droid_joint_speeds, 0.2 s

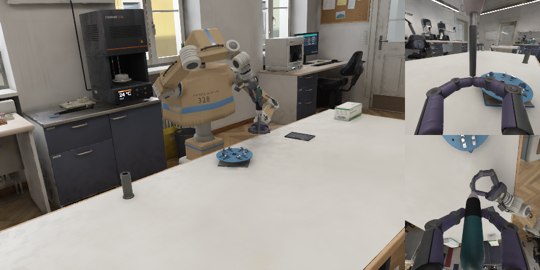R joints 129 3 -102 74 -64 35 14, 451 9 268, 13 36 -92, -94 34 0, 24, tips 0 -19 145, 0 21 146. L joints 35 35 -71 109 13 -8 133, 452 6 112, 62 -79 0, -79 -62 7, 0, tips 0 7 130, 0 -6 130. Torso joints 395. Base. Camera 1536 -1216 643, -75 59 -31, 63 77 -7

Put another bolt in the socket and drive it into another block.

[0.00, 0.00, 0.00, 0.00, 0.00, 0.00, 0.00, 0.93, 0.000, 0.000, 0.000, 0.000, 0.000, 0.000, 0.01, 0.01, 0.02, 0.01, -0.03, -0.01, 0.04, 1.00, 0.000, 0.000, 0.000, 0.000, 0.000, 0.000, 0.000, 0.000, 0.000, 0.00]
